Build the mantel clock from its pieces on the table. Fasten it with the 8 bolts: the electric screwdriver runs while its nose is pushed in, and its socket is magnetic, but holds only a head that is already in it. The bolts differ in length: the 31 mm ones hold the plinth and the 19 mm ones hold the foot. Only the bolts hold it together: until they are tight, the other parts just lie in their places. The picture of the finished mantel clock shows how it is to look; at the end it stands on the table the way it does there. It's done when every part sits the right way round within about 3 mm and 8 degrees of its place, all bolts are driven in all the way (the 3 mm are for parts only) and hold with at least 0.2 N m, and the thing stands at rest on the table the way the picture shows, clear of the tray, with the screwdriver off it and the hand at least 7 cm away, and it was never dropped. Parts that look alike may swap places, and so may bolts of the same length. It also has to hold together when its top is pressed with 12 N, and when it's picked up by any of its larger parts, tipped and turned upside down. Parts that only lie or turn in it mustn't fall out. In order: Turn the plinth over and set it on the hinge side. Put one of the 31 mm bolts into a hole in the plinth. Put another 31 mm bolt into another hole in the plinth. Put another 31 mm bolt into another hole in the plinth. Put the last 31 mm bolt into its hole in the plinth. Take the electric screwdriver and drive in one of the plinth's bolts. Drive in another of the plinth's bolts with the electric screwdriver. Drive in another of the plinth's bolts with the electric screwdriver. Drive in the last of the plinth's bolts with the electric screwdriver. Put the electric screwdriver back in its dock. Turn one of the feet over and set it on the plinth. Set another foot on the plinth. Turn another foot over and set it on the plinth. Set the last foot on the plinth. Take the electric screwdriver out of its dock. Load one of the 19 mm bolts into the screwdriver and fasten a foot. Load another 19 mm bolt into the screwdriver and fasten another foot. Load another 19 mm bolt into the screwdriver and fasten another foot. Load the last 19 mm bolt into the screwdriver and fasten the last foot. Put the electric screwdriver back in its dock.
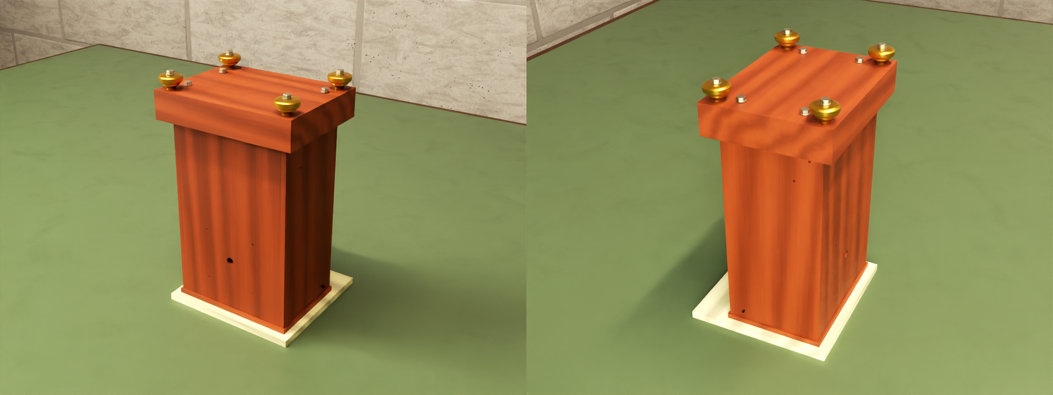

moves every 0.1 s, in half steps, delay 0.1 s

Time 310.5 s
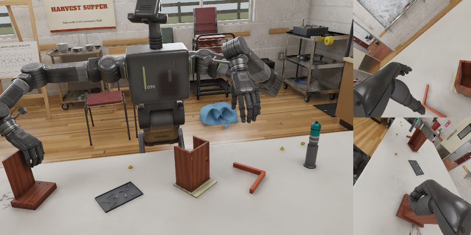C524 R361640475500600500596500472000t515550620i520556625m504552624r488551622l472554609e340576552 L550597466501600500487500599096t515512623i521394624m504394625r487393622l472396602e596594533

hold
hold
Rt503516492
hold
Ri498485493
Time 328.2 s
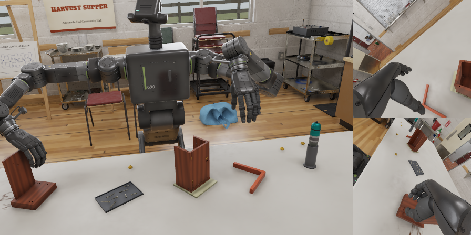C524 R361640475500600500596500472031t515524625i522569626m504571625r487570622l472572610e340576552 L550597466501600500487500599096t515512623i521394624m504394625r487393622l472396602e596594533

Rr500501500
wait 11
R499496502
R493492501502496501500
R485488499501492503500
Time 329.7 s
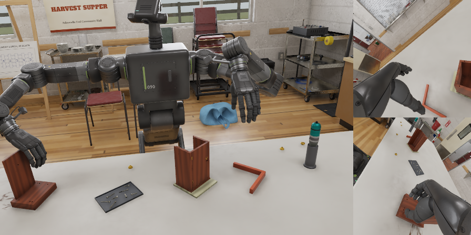C524 R361640475500600500596500472034t515523624i521571626m504571625r487572621l473574609e340576552 L550597466501600500487500599096t515512623i521394624m504394625r487393622l472396602e596594533

R484486492499490502500
R488490480
R489494469
R491496464
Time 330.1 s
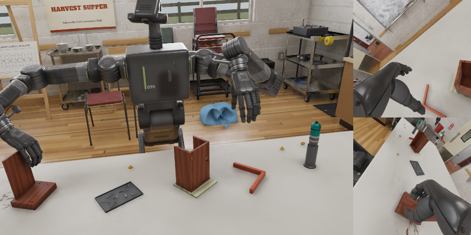C524 R357638472499600500597501477034t515522624i521571626m504571625r487572621l473574609e341579547 L550597466501600500487500599096t515512623i521394624m504394625r487393622l472396602e596594533

R492496462
R492498462e513514457
R493498465
R493496470
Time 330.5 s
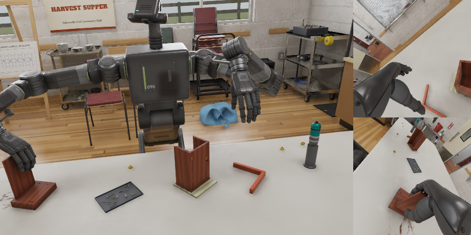C524 R355638463500600500597500477034t515522624i521571626m504571625r487572621l473574609e343583539 L550597466501600500487500599096t515512623i521394624m504394625r487393622l472396602e596593533

R497498476
R499498484
R499498493
hold
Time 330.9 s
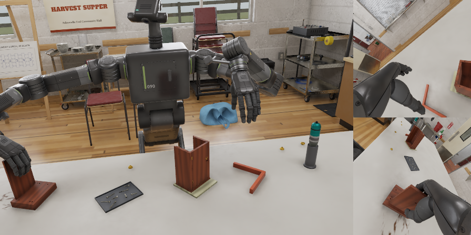C524 R354638459499600500597501477034t515522624i521571626m504571625r487572621l473574609e345584534 L550597466501600500487500599096t515512623i521394624m504394625r487393622l472396602e596593533

hold
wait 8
R502498501
R502502501
R501504503
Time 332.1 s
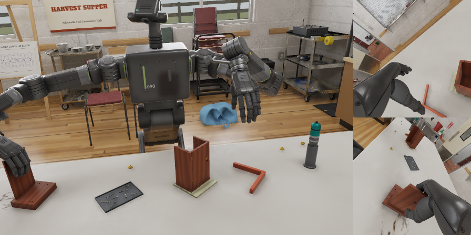C524 R353638458499600500597501477034t515522624i521571626m504571625r487572621l473574609e345584534 L550597466501600500487500599096t515512623i521394624m504394625r487393622l472396602e596593533

R501504503
R501502503
R504502502
R502500501502498501500
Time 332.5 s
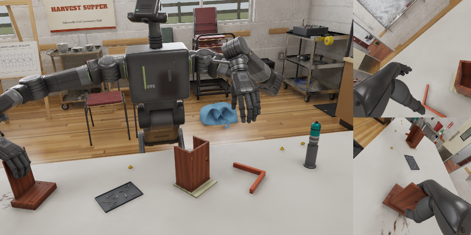C524 R353640458499600500597501477034t515522624i521571626m504571625r487572621l473574609e345585534 L550597466501600500487500599096t515512623i521394624m504394625r487393622l472396602e596593533

hold
R502496501500500500500
Rt500502500i500496500m500497500r500498500l500497500
Rt500505500i500494500m500495500r500495500l500495500
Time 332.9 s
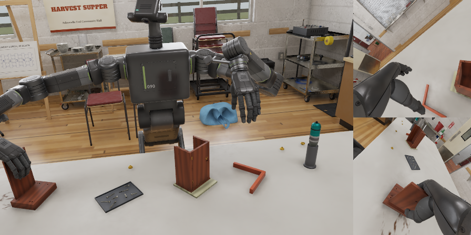C524 R353640458499600501598501478034t515523624i521571626m504571625r487572621l473574609e345585533 L550597466501600500487500599096t515512623i521394624m504394625r487393622l472396602e596593533

Ri500494500m500495500l500495500
Rt500504500i500494500m500494500r500495500l500495500
Rt500504500m500495500r500495500l500495500
Rt500504500
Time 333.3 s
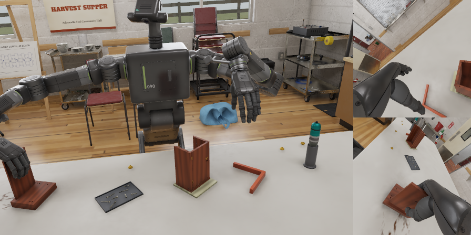C524 R353640458499600501597501478022t515528624i521564626m504565626r487566622l472567609e345585533 L550597466501600500487500599096t515512623i521394624m504394625r487393622l472396602e596593533

Rt500504499i500497499m500499499
Rt501509498i500495498m500497499
Rt500501500i500497500m500497500r500498500l500498500
Rt500501501r500496500l500497500
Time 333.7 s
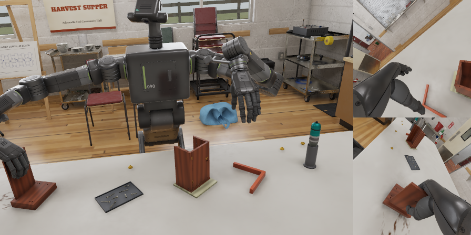C524 R353640458499600501597501478013t515533624i521560625m504562625r487563621l472565609e345585533 L550597466501600500487500599096t515512623i521394624m504394625r487393622l472396602e596593533

Rt500499500i500501500m500501500
Rt501508498i500496498m500498499
Rt501515495i500492497m500496498r500494500l500494500
Rt502521492i500488496m501493498
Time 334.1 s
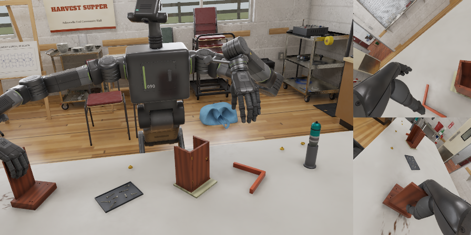C524 R353640458499600501597501478006t516537623i521557624m504559625r487559622l472562609e345585533 L550597466501600500487500599096t515512623i521394624m504394625r487393622l472396602e596593533

Rt502523490i499487496m501493498
Ri499487495r501495498
Rm500495498r501495498l500499500
Rt503523489i500486494m500494497l500498500
